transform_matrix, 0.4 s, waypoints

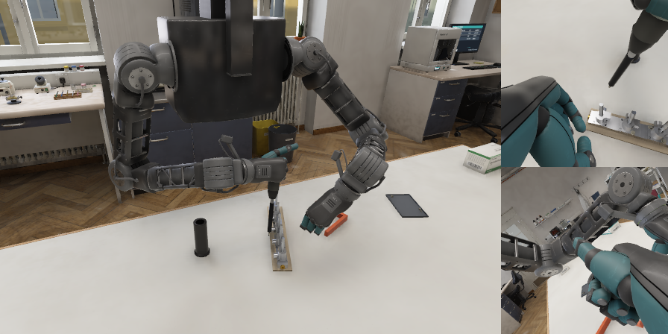R 192 91 275, -67 68 -30, 69 72 7, 0, tips 64 96 80, 22 33 65, 5 30 59, -11 31 63. L 338 120 145, -42 15 -89, -20 95 25, 1, tips 17 -35 106, 18 -58 108, 6 -43 74, -10 -40 66. Base. Camera 903 -335 685, -80 37 -46, 42 91 1
right matrix: -0.262 0.691 -0.674 0.192 0.157 0.720 0.676 0.091 0.952 0.072 -0.297 0.275; gripper: 0.000; thumb: 0.064 0.096 0.080; index: 0.022 0.033 0.065; middle: 0.005 0.030 0.059; ring: -0.011 0.031 0.063
left matrix: -0.882 -0.204 -0.425 0.338 -0.290 0.945 0.148 0.120 0.371 0.254 -0.893 0.145; gripper: 0.001; thumb: 0.017 -0.035 0.106; index: 0.018 -0.058 0.108; middle: 0.006 -0.043 0.074; ring: -0.010 -0.040 0.066
base: 0.000 0.000 0.000

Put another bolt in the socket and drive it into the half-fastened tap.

right matrix: -0.040 0.762 -0.647 0.209 0.003 0.647 0.762 0.092 0.999 0.028 -0.028 0.286; thumb: 0.063 0.096 0.080; index: 0.022 0.036 0.062; middle: 0.005 0.035 0.057; ring: -0.012 0.034 0.057
left matrix: -0.881 -0.205 -0.425 0.338 -0.292 0.945 0.150 0.120 0.371 0.256 -0.893 0.145; middle: 0.007 -0.043 0.074
